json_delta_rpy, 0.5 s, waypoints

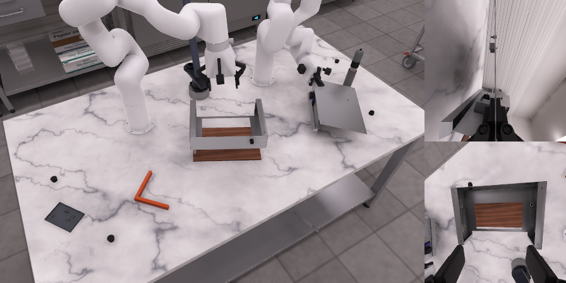R 316 -60 299, 16 7 -99, -49 -86 -14, 89. L 313 450 108, 96 -27 -7, 12 16 98, 0. Camera 1110 -552 1049, -58 33 -75, 49 87 0

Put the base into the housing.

{"right": {"position": {"x": -0.1, "y": 0.0, "z": 0.1}}, "left": {"position": {"x": -4.4, "y": -59.5, "z": 114.1}, "rotation": {"roll": 9.3, "pitch": -7.2, "yaw": -31.9}}}
